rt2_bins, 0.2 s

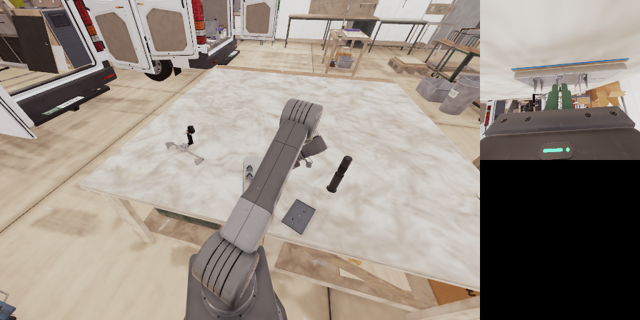R 563 -285 63, 14 78 -61, -98 18 0, 6. Base. Camera -86 -13 736, 73 -10 -68, -13 -99 0

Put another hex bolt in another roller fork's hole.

0 128 131 122 128 128 128 241 128 128 128
